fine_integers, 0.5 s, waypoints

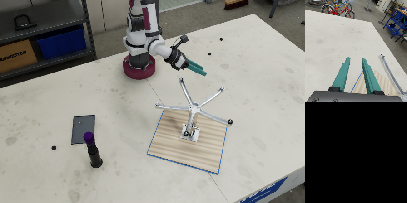R 340 144 210, 32 76 -56, 95 -25 20, 32. Camera 1041 -421 1014, -59 28 -75, 43 90 0
34041,14379,20998,-18655,-15928,-11620,3216

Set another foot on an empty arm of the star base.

20102,27304,14351,-16320,-20135,-7652,3216
